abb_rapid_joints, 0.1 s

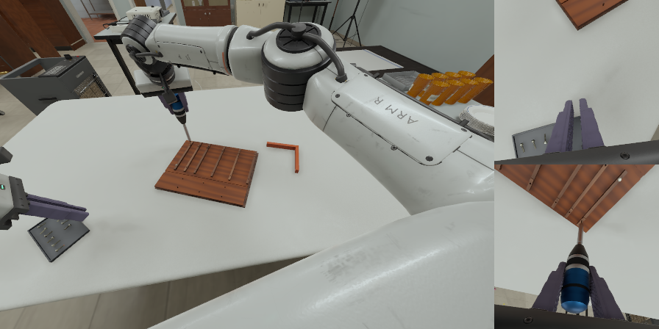R joints 101 -10 -106 36 -94 68 -128, 707 20 178, 51 -3 -86, 5 100 0, 37. L joints 63 69 -63 97 96 -80 145, 469 336 65, 8 -32 -94, -85 -51 10, 12. Torso joints 287. Base. Head -20 50. Camera 143 -26 491, 60 -22 -77, -34 -94 0
T_ROB_R: MoveAbsJ [100.6,-9.8,-105.5,36.3,-93.7,68.4,-127.8], vmax, fine, tool0;
T_ROB_R: g_MoveTo 37.4;
T_ROB_L: MoveAbsJ [62.8,69.5,-63.2,96.5,95.8,-79.9,145.4], vmax, fine, tool0;
T_ROB_L: g_MoveTo 11.7;
Set_torso [287.0];
Set_base [0.0,0.0,0.0];
Set_head [-19.9,50.1];

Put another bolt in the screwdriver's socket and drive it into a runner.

T_ROB_R: MoveAbsJ [100.8,-9.7,-105.4,36.5,-93.7,68.5,-127.8], vmax, fine, tool0;
T_ROB_R: g_MoveTo 27.4;
T_ROB_L: MoveAbsJ [65.6,67.5,-64.9,93.9,88.5,-86.5,147.9], vmax, fine, tool0;
Set_base [0.0,0.1,0.0];
